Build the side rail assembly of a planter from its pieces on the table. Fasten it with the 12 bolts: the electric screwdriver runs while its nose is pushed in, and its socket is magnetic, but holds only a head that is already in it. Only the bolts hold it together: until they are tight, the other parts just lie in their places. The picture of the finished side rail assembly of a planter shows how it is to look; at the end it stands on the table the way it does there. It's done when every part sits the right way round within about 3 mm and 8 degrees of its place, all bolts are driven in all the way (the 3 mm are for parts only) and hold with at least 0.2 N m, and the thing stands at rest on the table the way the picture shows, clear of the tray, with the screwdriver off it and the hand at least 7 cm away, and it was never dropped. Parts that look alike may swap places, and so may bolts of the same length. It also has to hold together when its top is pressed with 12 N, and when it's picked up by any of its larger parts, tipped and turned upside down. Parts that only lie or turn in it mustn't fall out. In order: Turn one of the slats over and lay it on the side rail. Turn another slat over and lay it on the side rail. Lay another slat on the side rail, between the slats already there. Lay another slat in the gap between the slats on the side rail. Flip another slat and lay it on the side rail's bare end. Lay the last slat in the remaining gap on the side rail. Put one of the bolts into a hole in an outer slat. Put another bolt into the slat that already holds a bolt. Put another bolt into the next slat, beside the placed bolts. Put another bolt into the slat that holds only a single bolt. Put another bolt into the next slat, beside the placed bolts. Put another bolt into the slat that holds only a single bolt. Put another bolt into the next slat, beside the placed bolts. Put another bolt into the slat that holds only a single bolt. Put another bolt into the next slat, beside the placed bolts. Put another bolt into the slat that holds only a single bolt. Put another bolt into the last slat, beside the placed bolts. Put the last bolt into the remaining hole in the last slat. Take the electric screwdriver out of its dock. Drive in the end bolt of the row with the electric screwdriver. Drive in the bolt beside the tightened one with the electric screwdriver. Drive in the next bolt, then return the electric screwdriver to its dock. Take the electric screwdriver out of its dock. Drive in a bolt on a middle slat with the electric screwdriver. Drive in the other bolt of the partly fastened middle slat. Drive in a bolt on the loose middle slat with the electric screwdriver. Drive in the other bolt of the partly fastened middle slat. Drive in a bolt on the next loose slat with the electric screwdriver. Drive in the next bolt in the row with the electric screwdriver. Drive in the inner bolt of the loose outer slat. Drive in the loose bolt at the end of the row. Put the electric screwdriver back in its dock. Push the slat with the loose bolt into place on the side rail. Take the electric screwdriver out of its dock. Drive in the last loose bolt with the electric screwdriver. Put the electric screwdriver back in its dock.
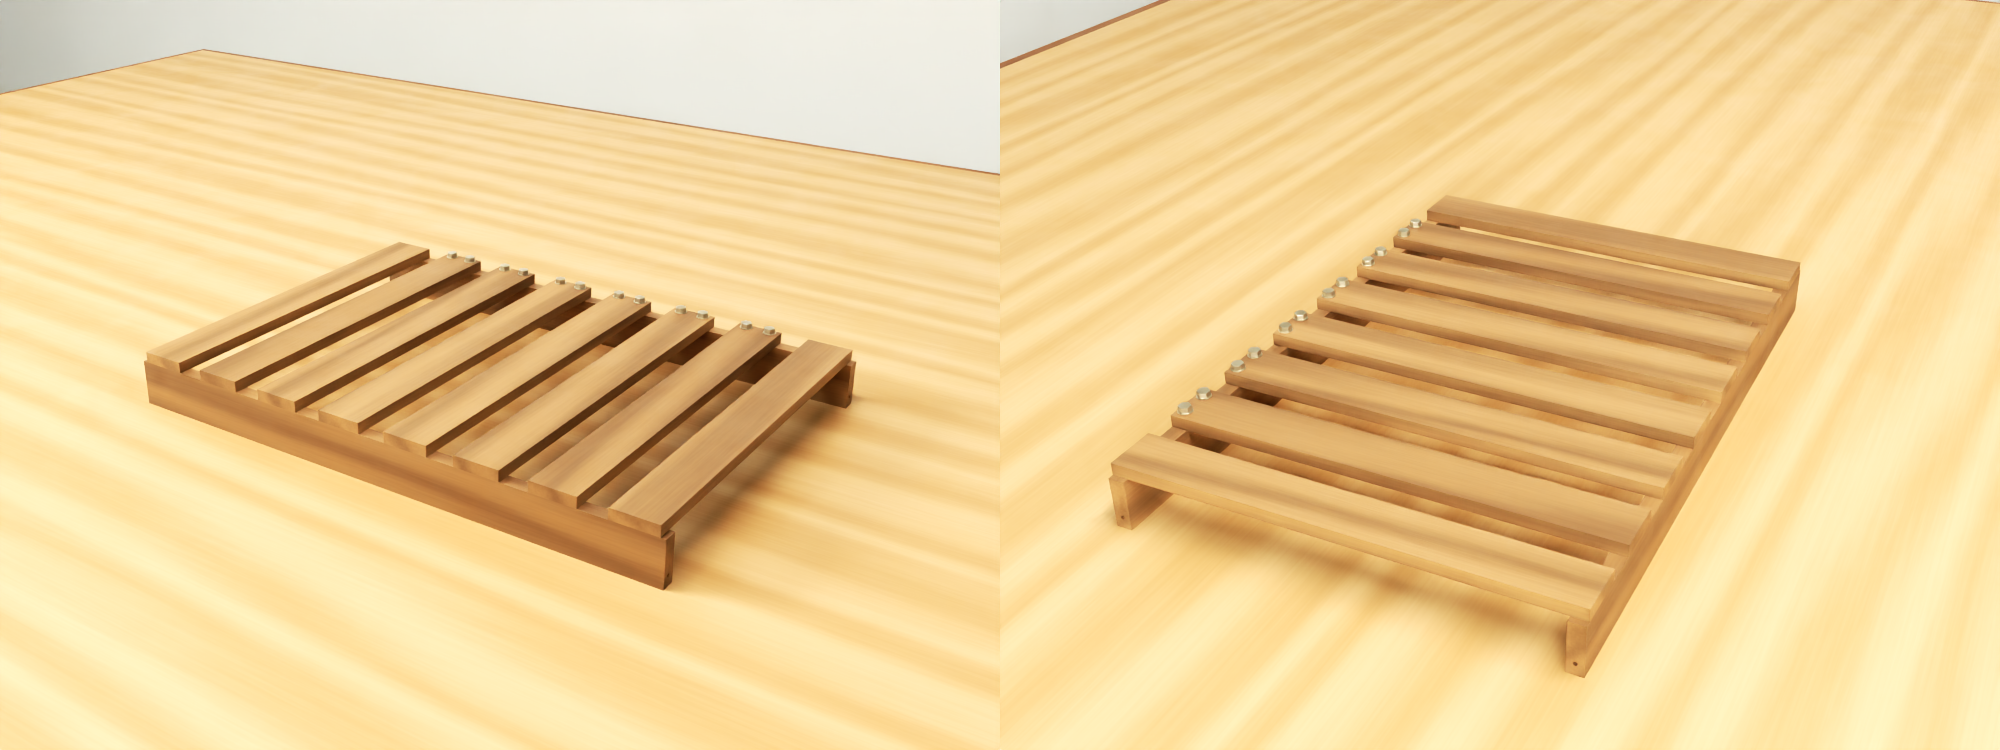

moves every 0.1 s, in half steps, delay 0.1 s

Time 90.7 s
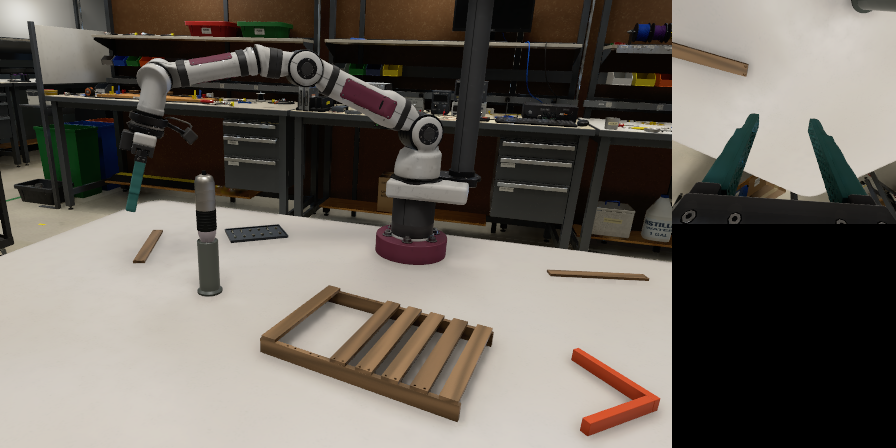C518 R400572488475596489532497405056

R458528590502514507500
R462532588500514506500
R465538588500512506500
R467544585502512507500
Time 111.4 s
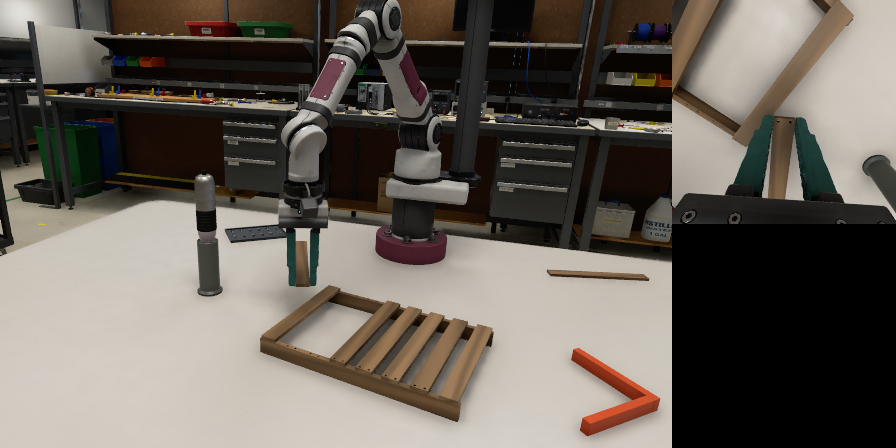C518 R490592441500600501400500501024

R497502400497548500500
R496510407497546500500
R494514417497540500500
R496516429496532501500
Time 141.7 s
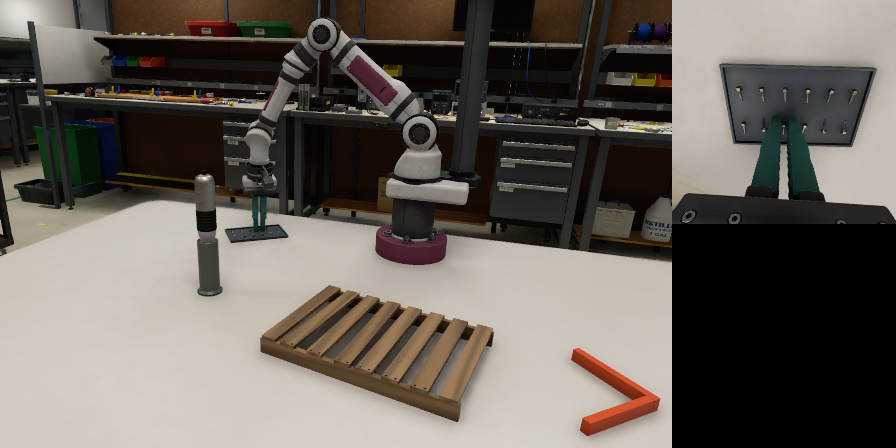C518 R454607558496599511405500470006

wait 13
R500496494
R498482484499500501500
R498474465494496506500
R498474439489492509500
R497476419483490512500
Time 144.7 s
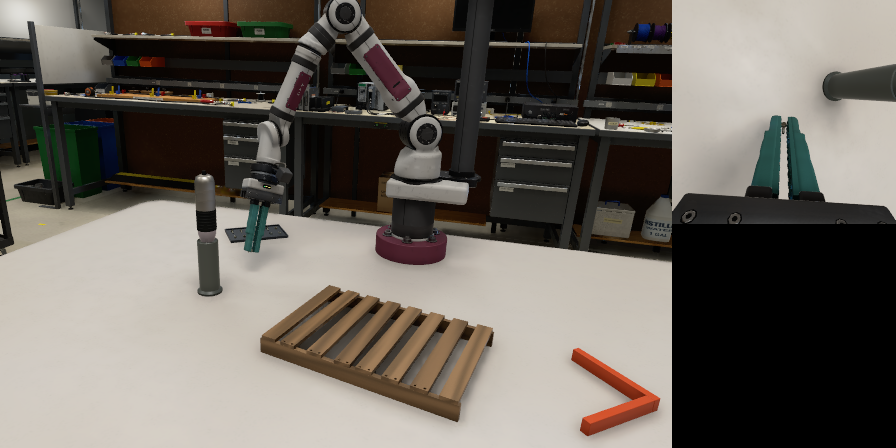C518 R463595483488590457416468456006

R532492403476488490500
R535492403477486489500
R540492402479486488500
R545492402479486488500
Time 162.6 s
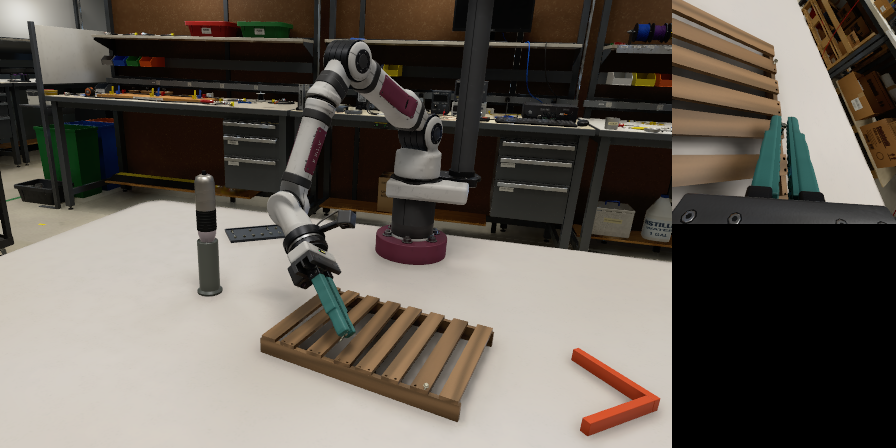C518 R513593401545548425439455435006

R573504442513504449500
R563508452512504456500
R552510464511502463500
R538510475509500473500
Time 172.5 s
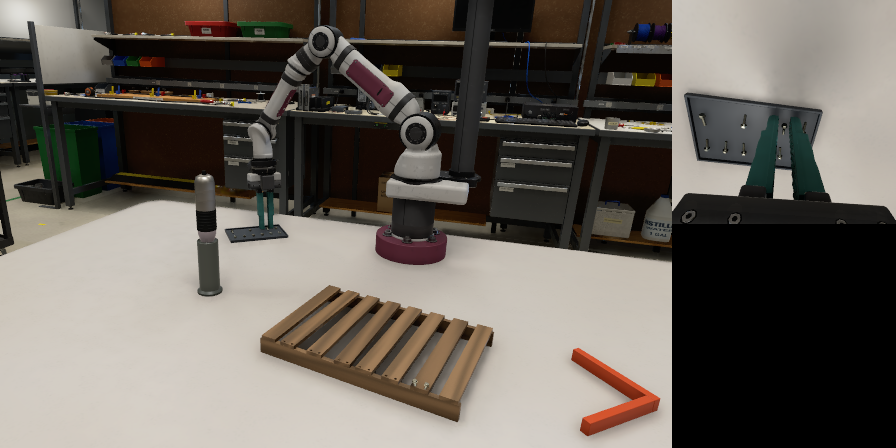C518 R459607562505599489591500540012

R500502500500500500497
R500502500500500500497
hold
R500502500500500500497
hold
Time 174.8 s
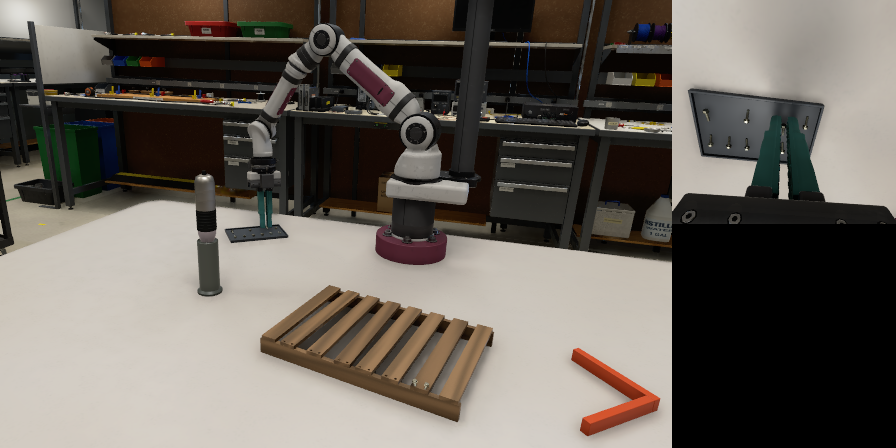C518 R458604559503599488593501536006

R492478417490542504500
R493482404486546503500
R496484401483548500500
R500486402480548497500
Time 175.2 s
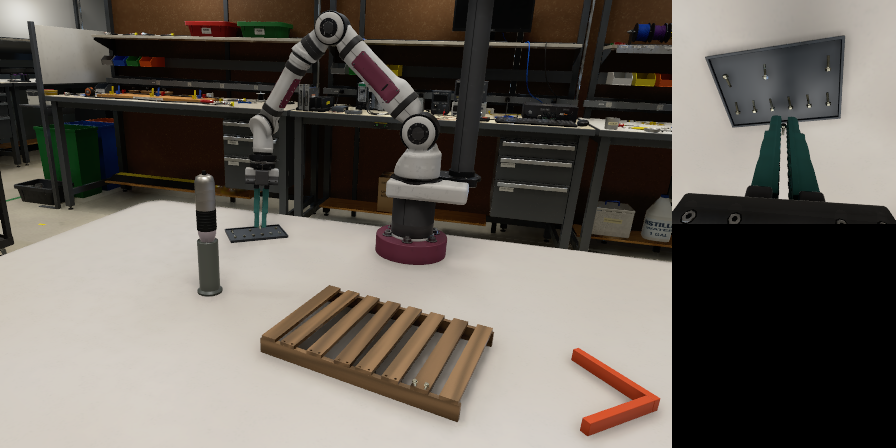C518 R457600540496598481600505505006

R504488401479546496500
R507490401476544493500
R510488401476542490500
R513488398476540488500
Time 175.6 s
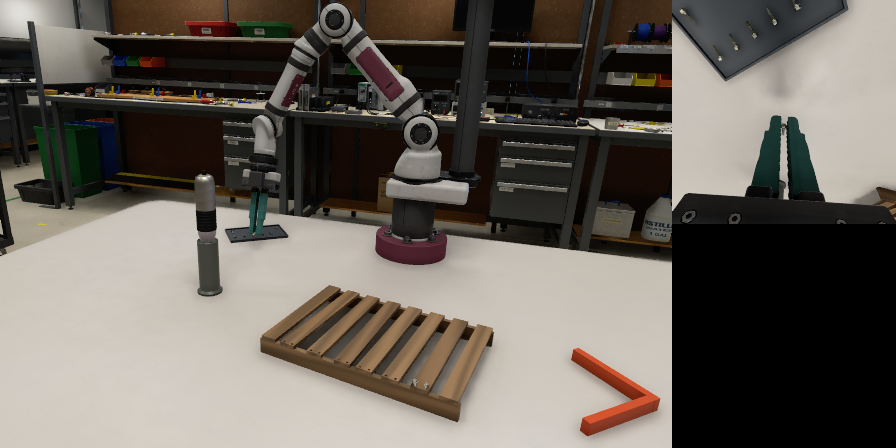C518 R458597519491595470595500470006

R514490397474540483500
R517492396474538481500
R521494395474536478500
R525494396474536475500
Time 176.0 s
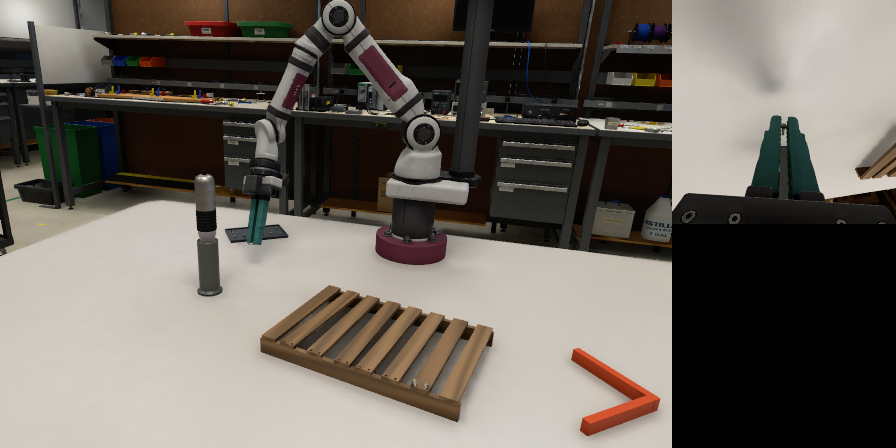C518 R462595493492589455579478442006

R530494398476534471500
R531494402477532469500
R531492402477532466500
R531492402478530465500
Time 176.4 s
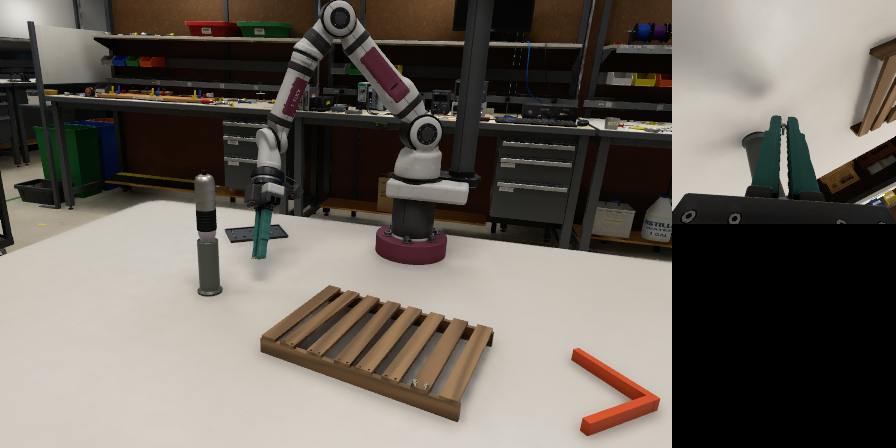C518 R468594474498583445557456431006

R534494405481528462500
R538494403481528459500
R541494403484526456500
R545494405485524455500
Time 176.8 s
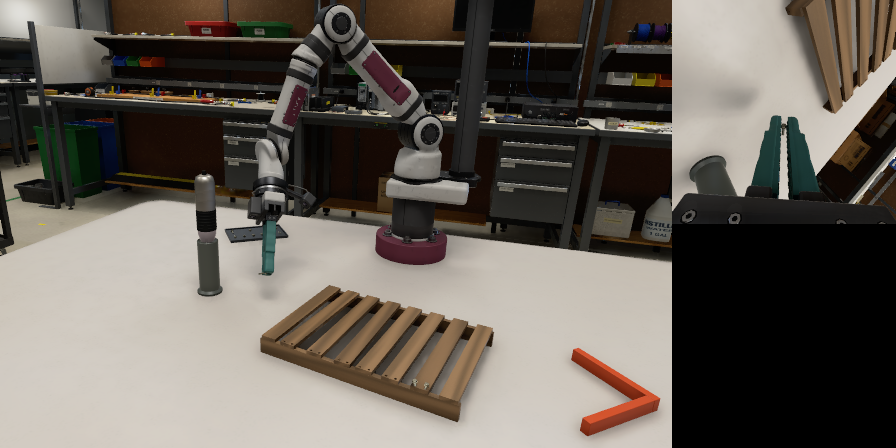C518 R475593453507575434525435429006

R548496407488522452500
R550498412491520452500
R552496414492520451500
R555496417495518448500
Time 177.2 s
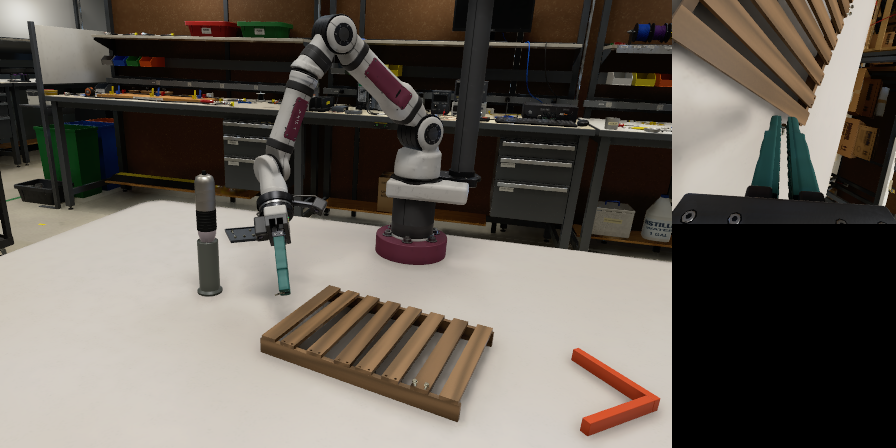C518 R486593433521566427489428432006

R558496423498516445500
R561496426501514445500
R564496425503512445500
R570498425508510443500
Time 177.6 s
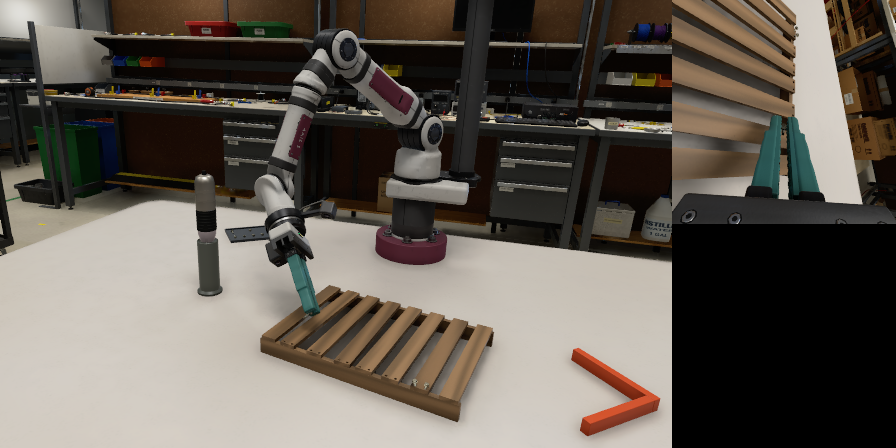C518 R499592416536554424453441435006

R572500428510508443500
R571502430512508445500
R565504435513506449500
R559504443515504453500
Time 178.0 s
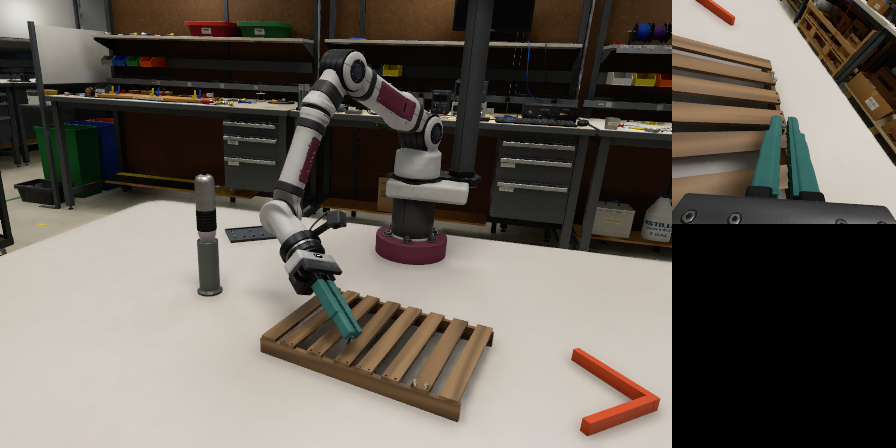C518 R515593400552543426430472434006

R549504455514502463500
R541506467512500470500
R527510478507500479500
R513514490501502490500
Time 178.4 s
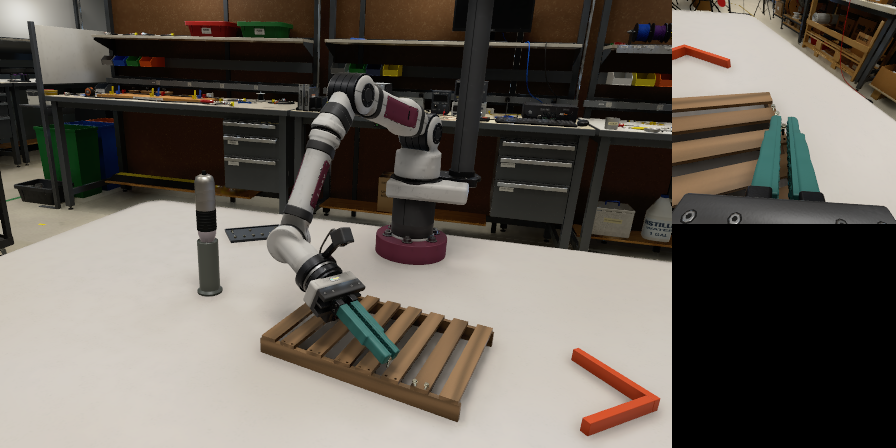C518 R525594391562536430426498433006

R504510496500502497500
hold
hold
hold
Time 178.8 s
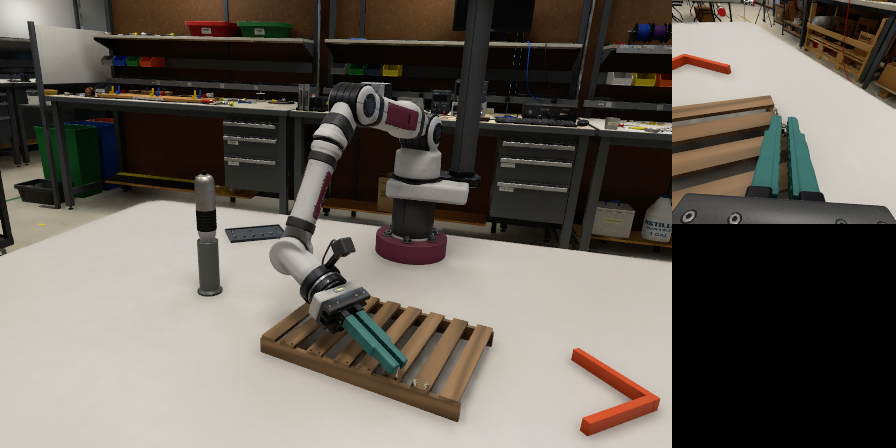C518 R526596390562534430425500434006

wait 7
R499500499
R497500497
hold
R499502499
R500504500
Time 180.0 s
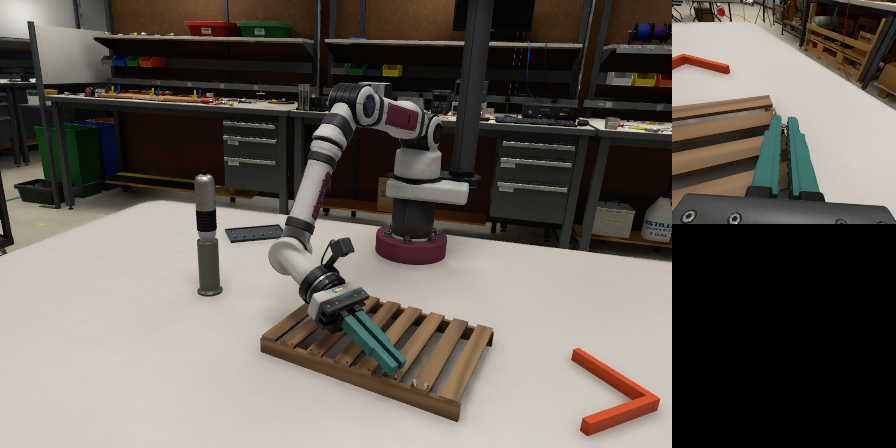C518 R525596390562534430425500434006

R501508501
hold
R500504500
hold
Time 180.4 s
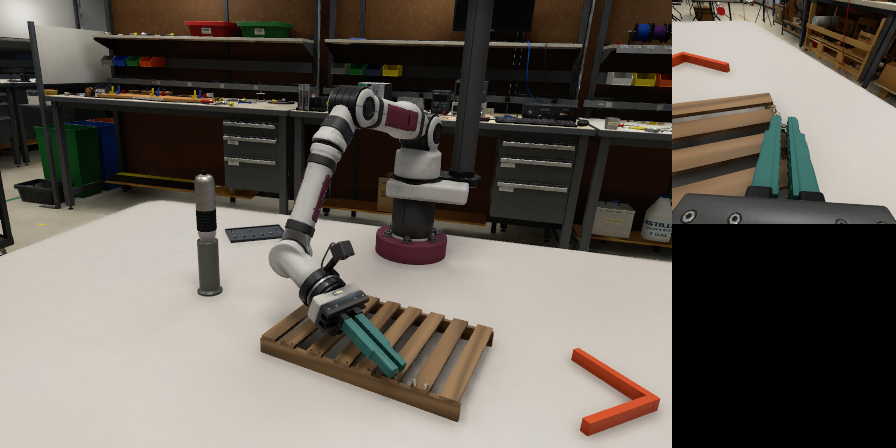C518 R526597390562534430425500434006

hold
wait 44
R500502500500500500506
hold
hold
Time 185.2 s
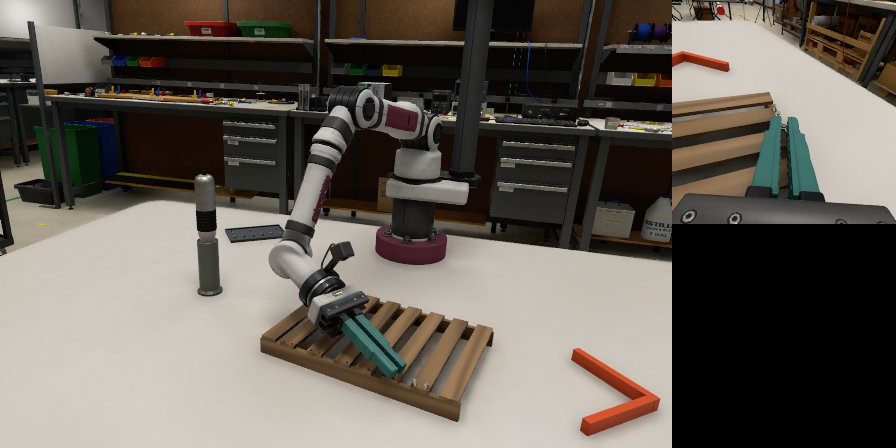C518 R526598390562534430425500434006

hold
hold
R499490501
R497478503501502501500
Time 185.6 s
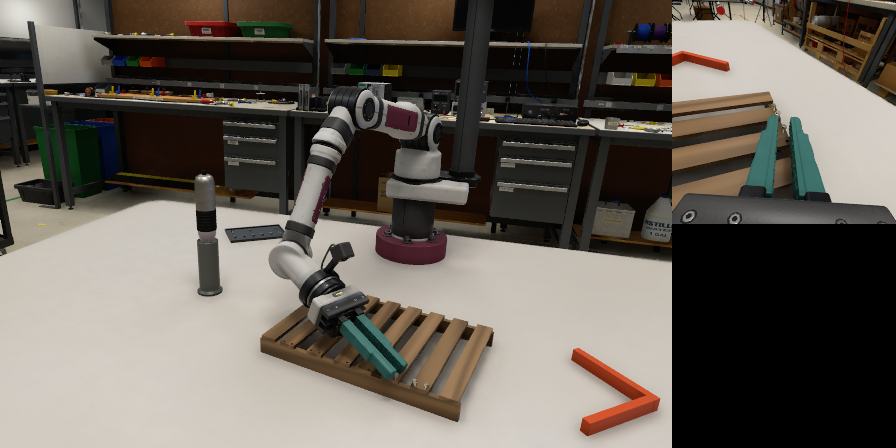C518 R526597390562534430425500434012

R482476519502504507500
R462478536500508514500
R447484549502512521500
R436490560503514525500
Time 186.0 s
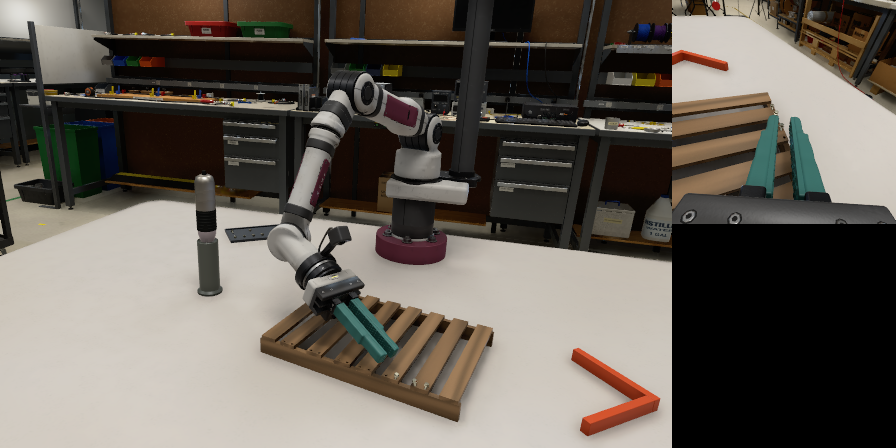C518 R520592396556539427422495438012

R430496569505516527500
R429498576507516527500
R431498580510514527500
R433498583510512527500
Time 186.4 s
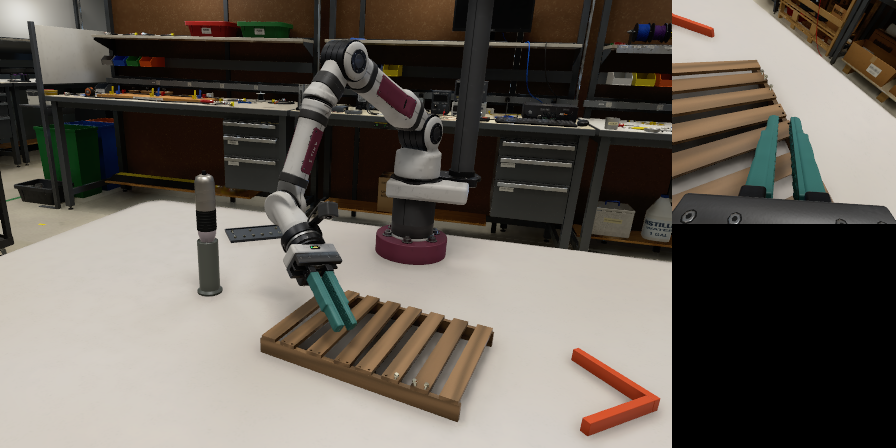C518 R504591411537551423417481447012

R438502584512512525500
R442506586515512525500
R445506586516512524500
R446508587517512522500
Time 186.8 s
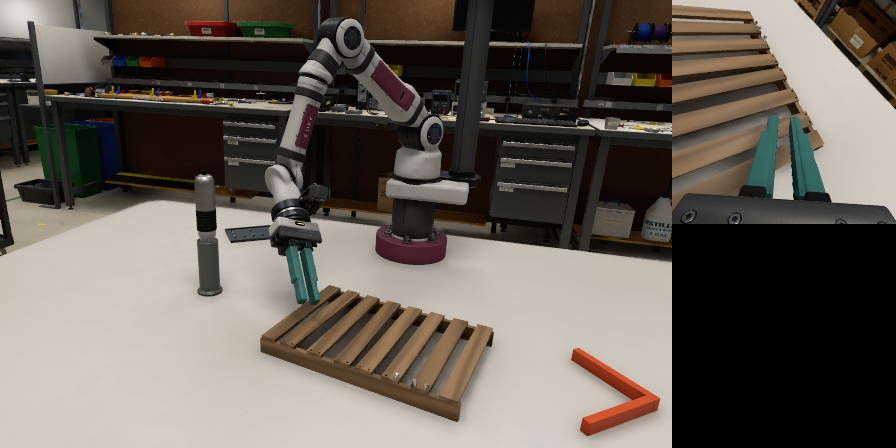C518 R491591430519563425417469453012

R448508588519512521500
R452506590520512519500
R456506591521510518500
R459506594523510517500
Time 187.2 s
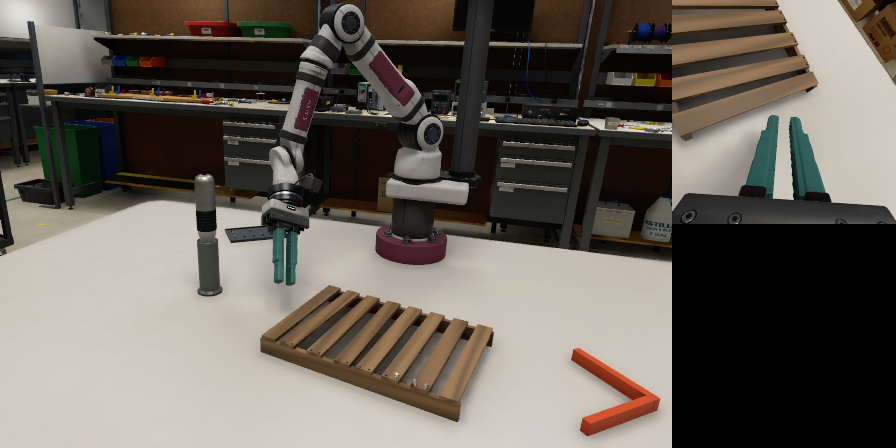C518 R480592450502574433419462456012

R463506598523510517500
R468506600524508515500
R469506598526508511500
R466508598527510509500
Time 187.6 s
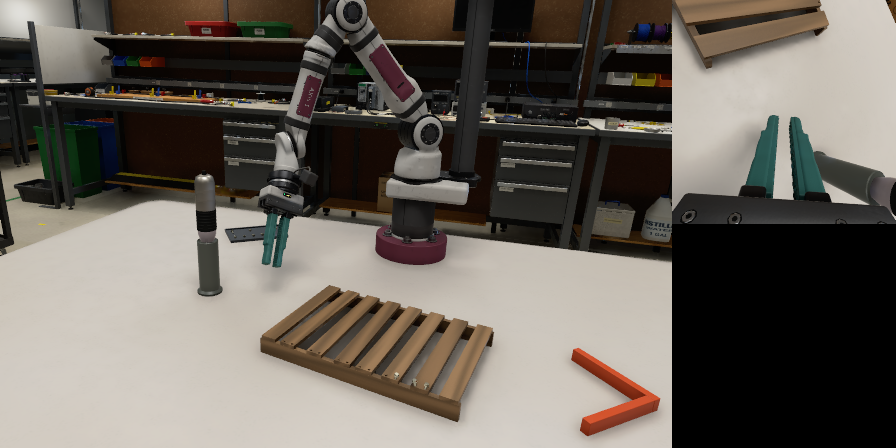C518 R472593471489583446420460455012

R468508597527510509500
R470506597527508507500
R476506597527508504500
R479506599528508502500
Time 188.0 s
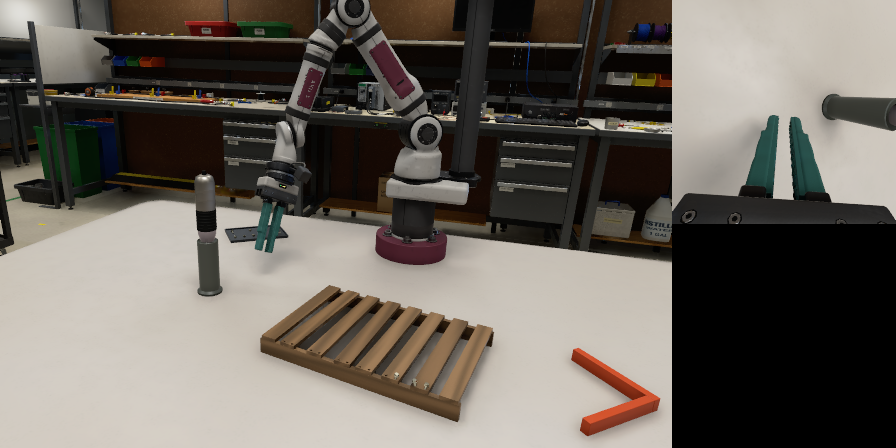C518 R466594493481591462419464453012

R483508601530506501500
R486512601528506500500
R490510599528508497500
R494506598527508495500
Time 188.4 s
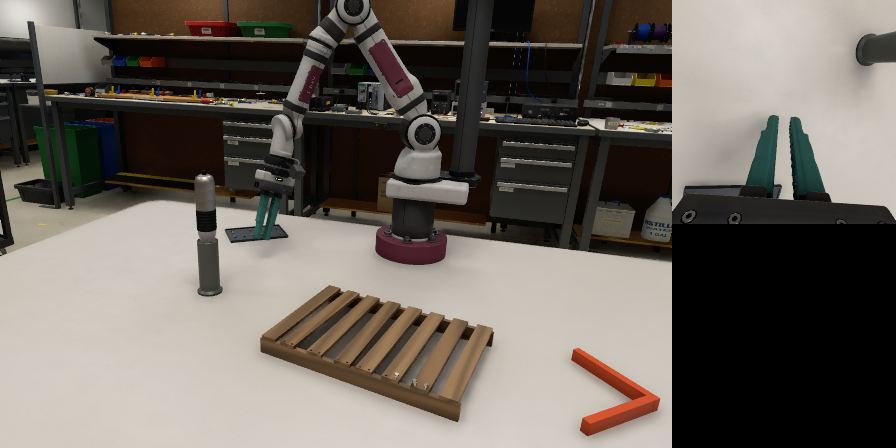C518 R462595514480596481417473451012

R497510600525506491500
R502518602525506488500
R504522596525506488500
R507522585522506488500
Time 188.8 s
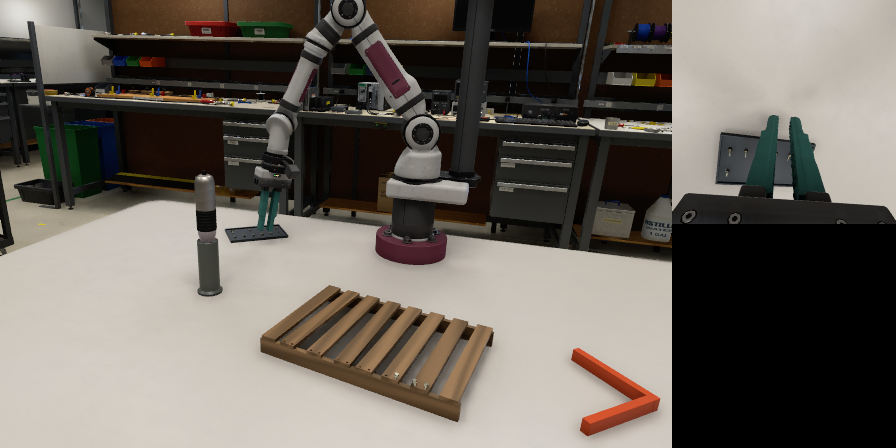C518 R462598535486599498414487451012

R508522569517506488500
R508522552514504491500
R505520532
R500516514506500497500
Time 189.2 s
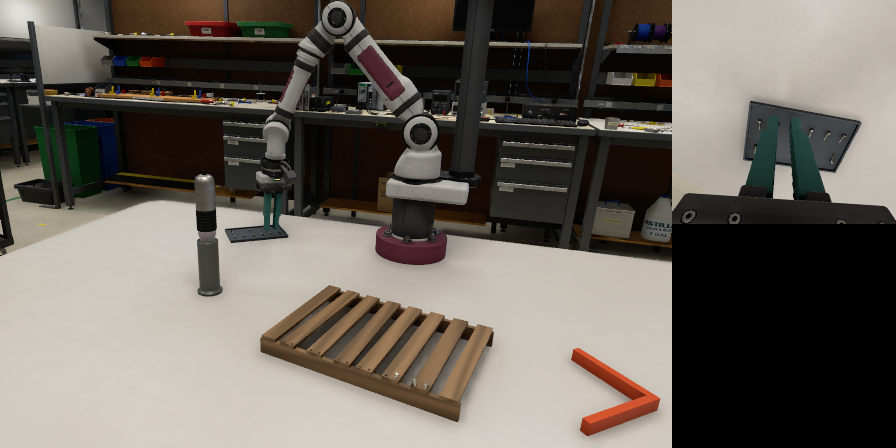C518 R464603549494599509412499453012

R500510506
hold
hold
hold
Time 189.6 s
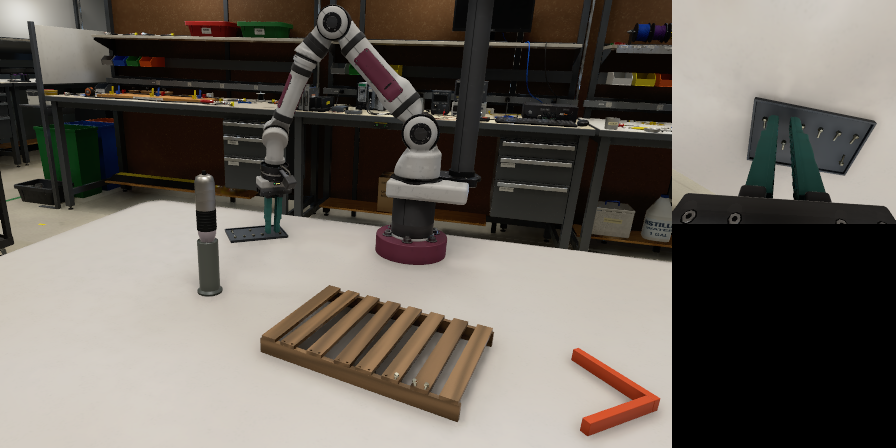C518 R464605550495599511412500453012

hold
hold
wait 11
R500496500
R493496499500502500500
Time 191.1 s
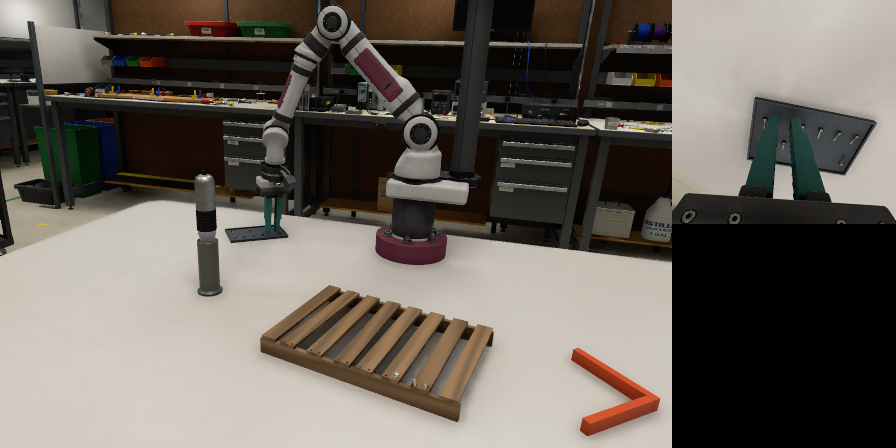C518 R464604550495599511412500453012

R483500495500506500500
R477502492500506500500
R476502490500506500500
R482500493499506501500
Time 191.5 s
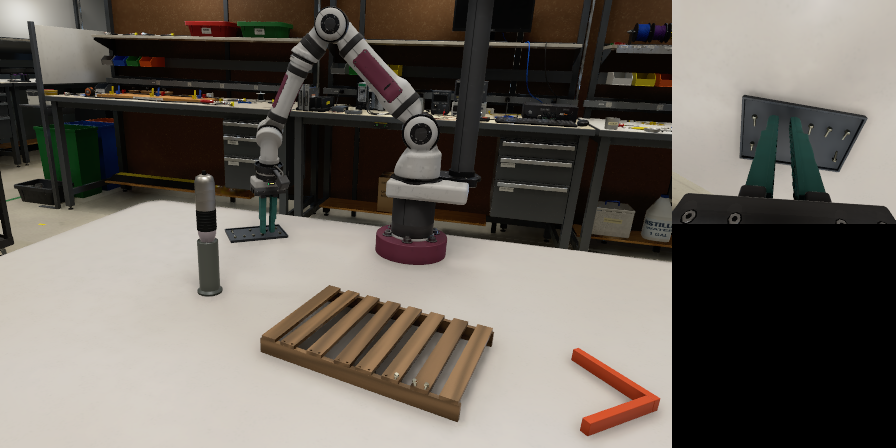C518 R459604548495599511410501457012

hold
hold
hold
hold
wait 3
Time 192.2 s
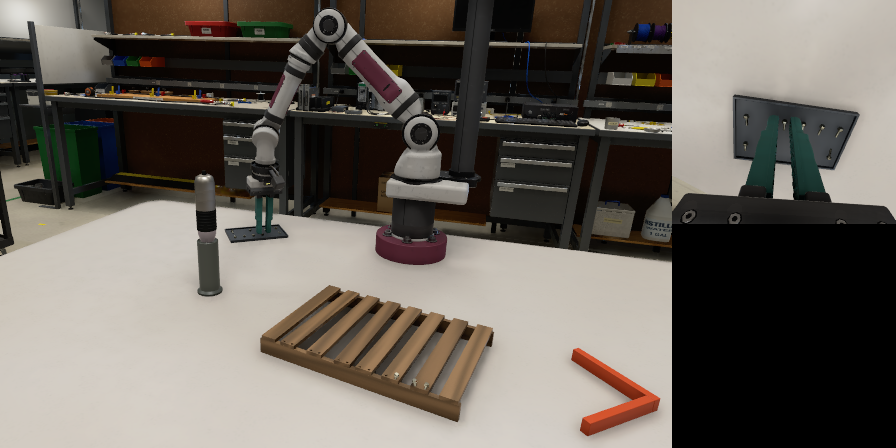C518 R458604548495599511409500458012

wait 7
R500502500
R499508501
R497510500
R500510500
R500508500
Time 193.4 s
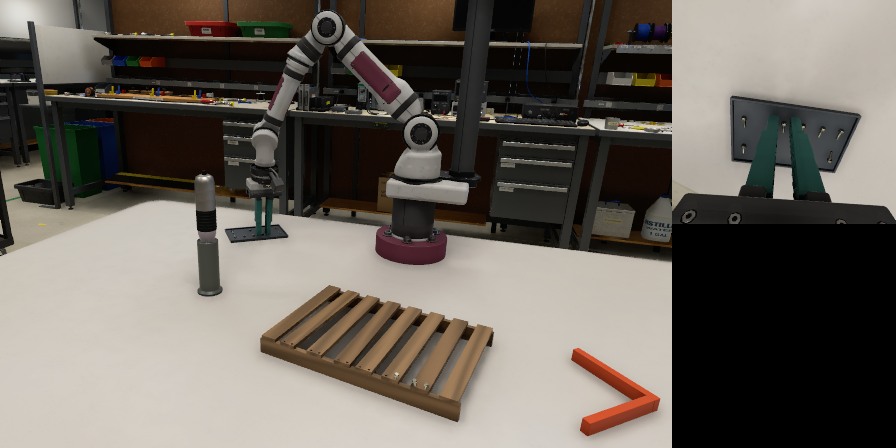C518 R458606548495599511409500458012

hold
hold
R500502500500500500497
R500502500500500500497
R500500500500500500505
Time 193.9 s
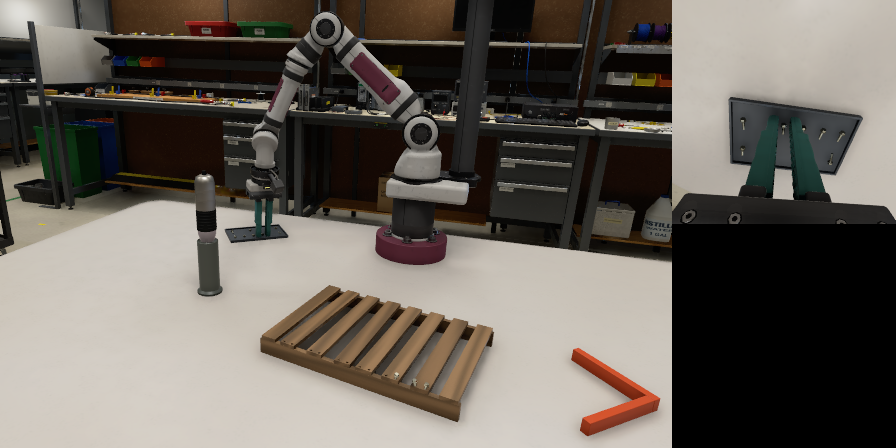C518 R458607548495599511409500458009

R500500500500500500505
R500500500500500500505
hold
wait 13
R500496497
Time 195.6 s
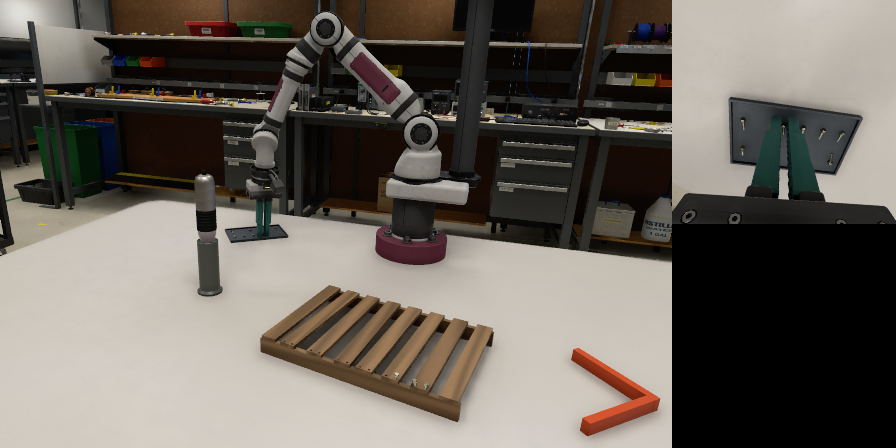C518 R458607548495599511409500458006

R500486489499498501500
R500474472493498504500
R496468446486496506500
R496470424480492509500
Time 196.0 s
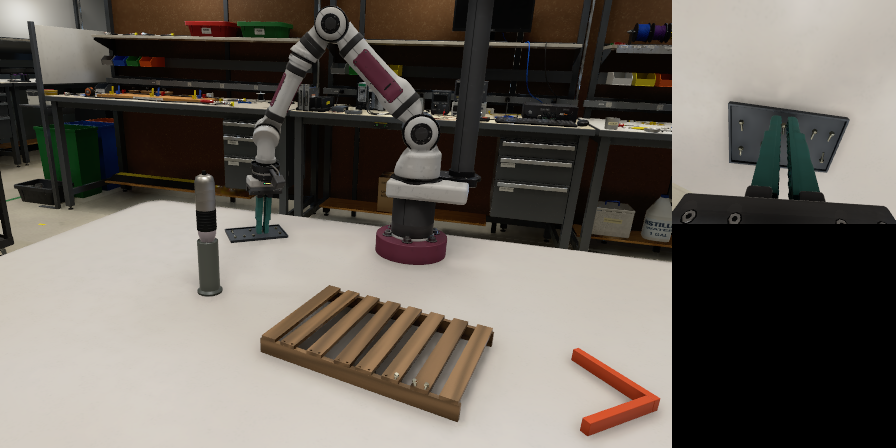C518 R458601539491599504410494456006

R499478407476490510500
R498484398473490507500
R503484397472490506500
R507484395472488503500
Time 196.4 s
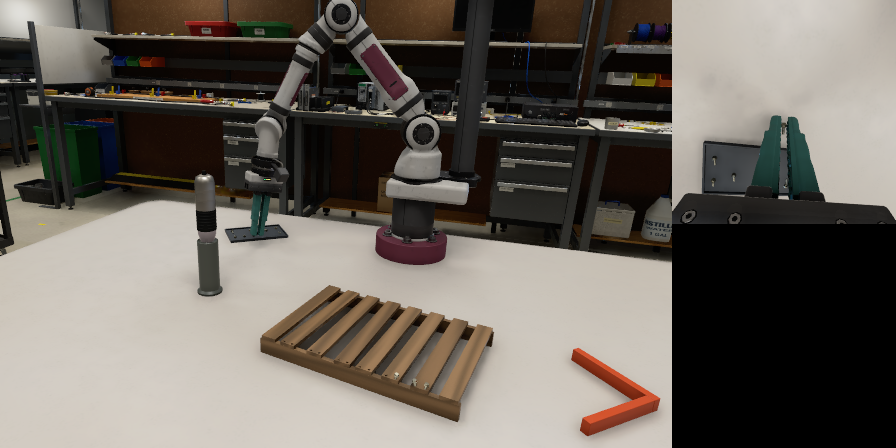C518 R458598520486598488414482452006

R511486394472488500500
R515490389470490499500
R518492389470490496500
R518492392472488495500
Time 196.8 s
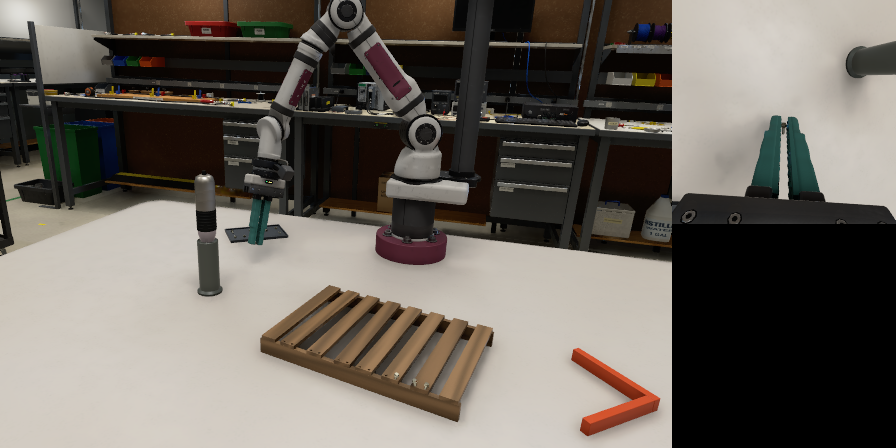C518 R461596497488594469418473450006

R521492395473488493500
R524490398472490492500
R527490401473490491500
R531494402476488488500
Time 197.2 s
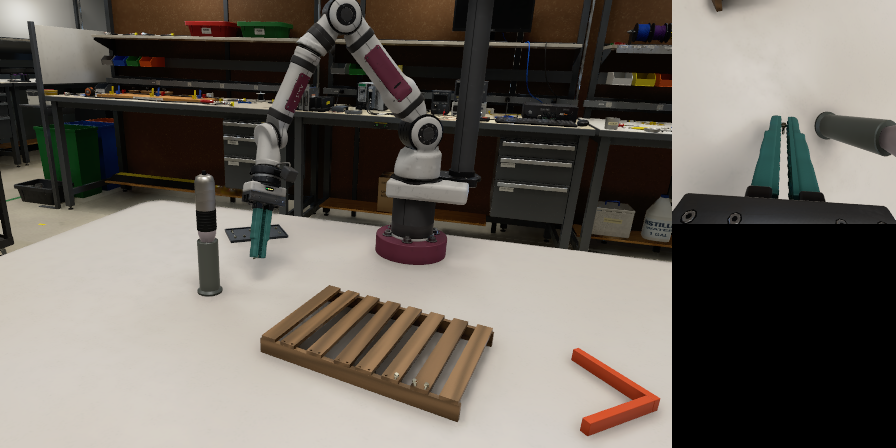C518 R467594474497587451420469449006

R534496402476488485500
R537496405477488483500
R542498405479488482500
R547498406479488482500
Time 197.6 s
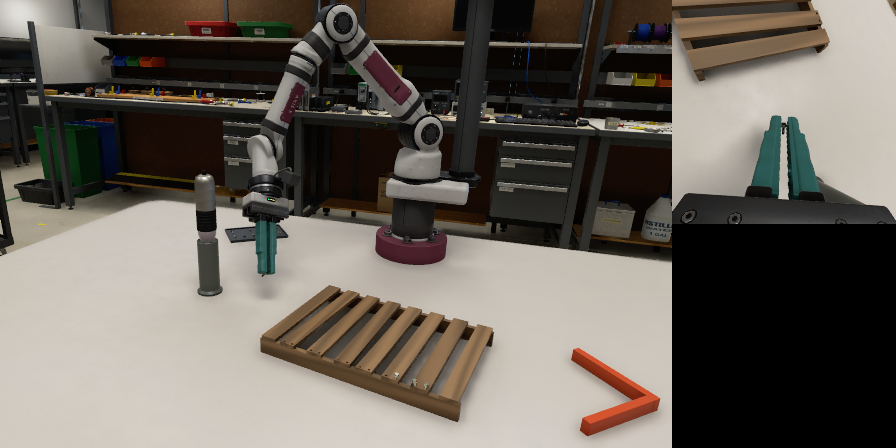C518 R476594451514577438421471446006

R548494407480486481500
R552494409483486478500
R557496410483486478500
R558496414486486478500
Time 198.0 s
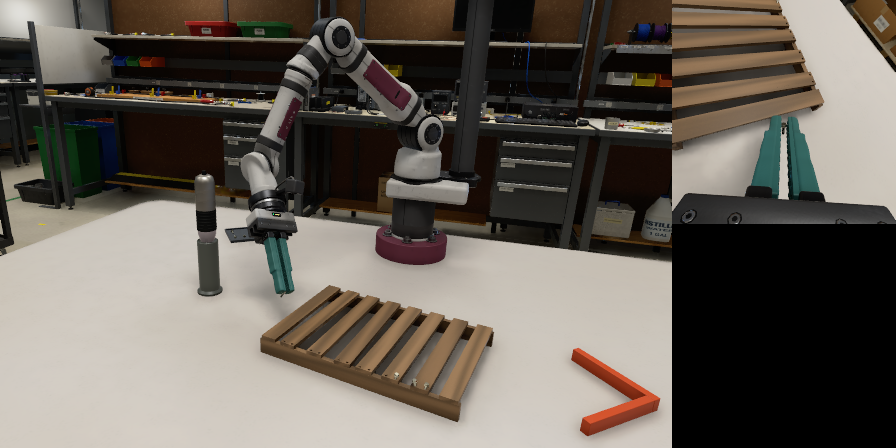C518 R486593433530567432423476441006

R561494417487486476500
R564496420488486475500
R565498421490486473500
R568500421491484472500
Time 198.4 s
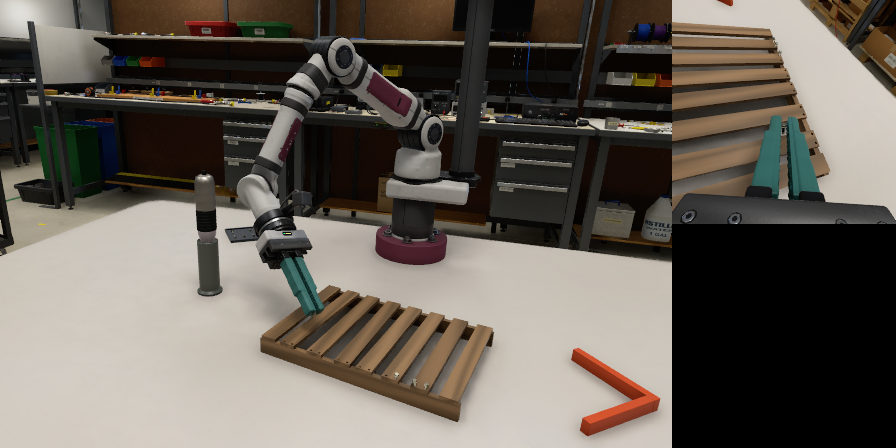C518 R502592413552553433427487433006

R570500423493484473500
R567502425494484475500
R561504431495486476500
R554506444498488479500
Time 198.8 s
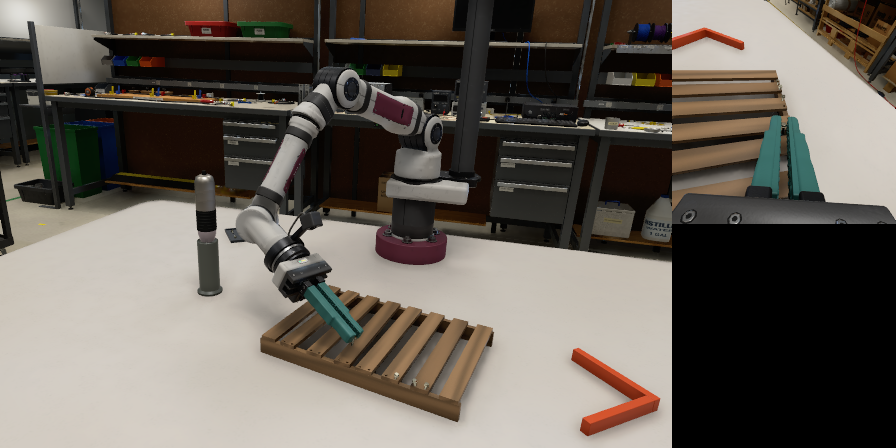C518 R516593398569540439434498424006

R545508457498492484500
R533510468498494487500
R520514483
R510512493
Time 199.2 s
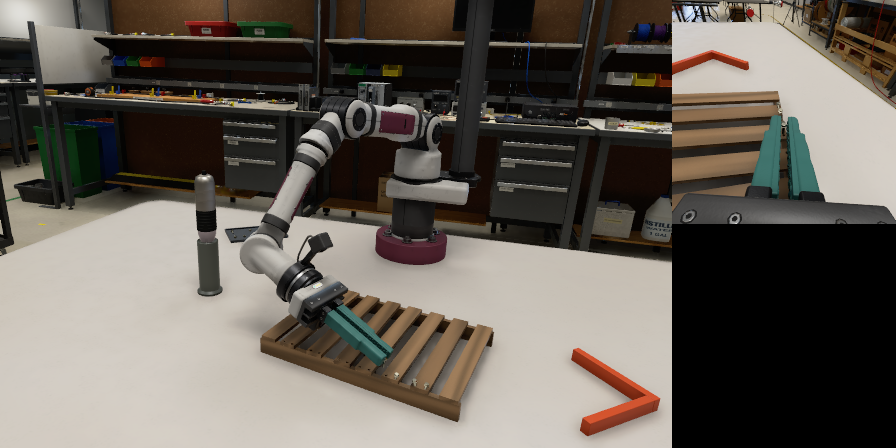C518 R523595392574535442438502422006

R504506499499500499500
R500502500
hold
hold
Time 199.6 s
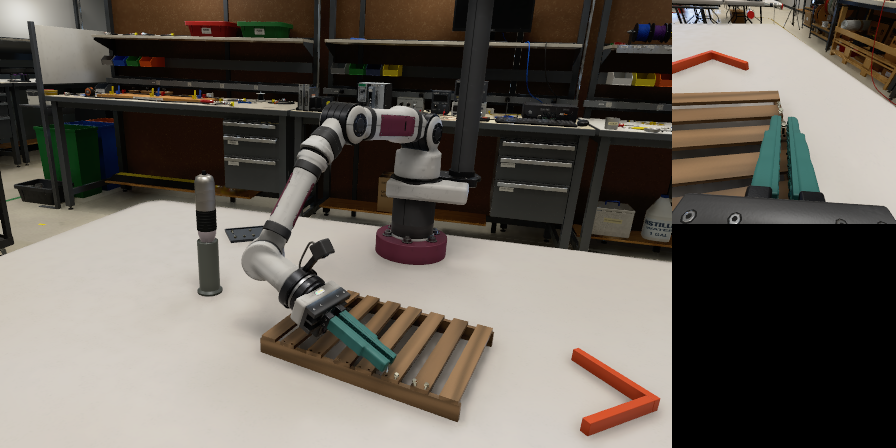C518 R523596392574534442438502422006

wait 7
R500502500
R500504500
R500504500
R500504500
R500504500
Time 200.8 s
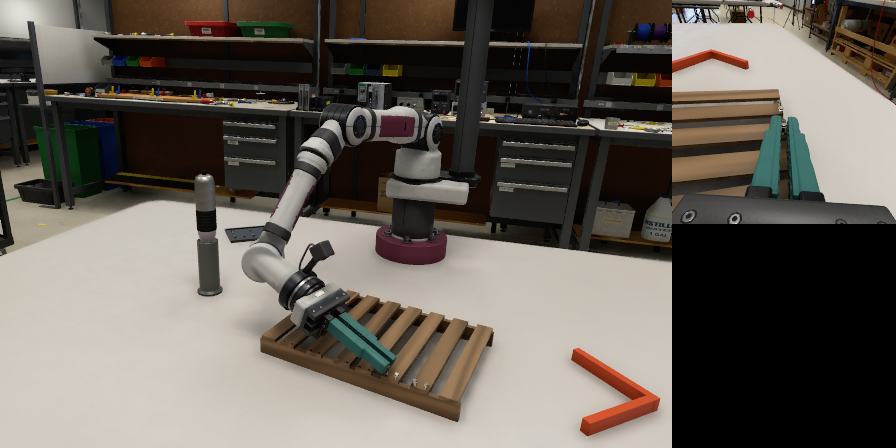C518 R523597392574534442438502422006

hold
R500504500501500501500
hold
hold
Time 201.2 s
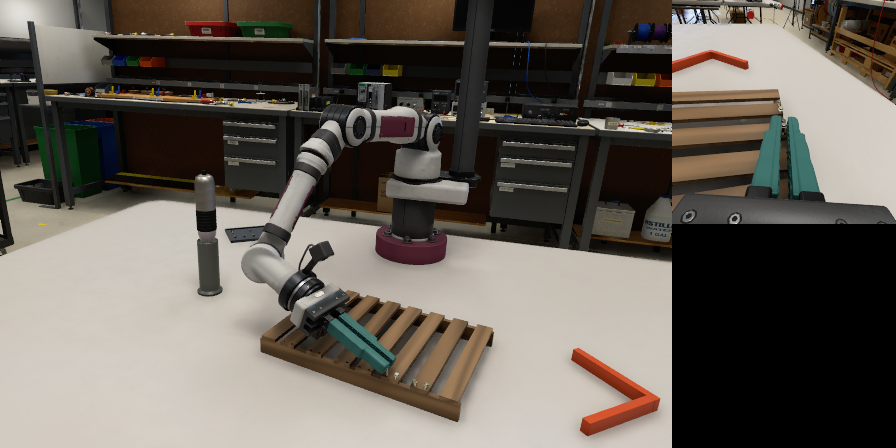C518 R523597392574534442438502422006

hold
hold
hold
hold
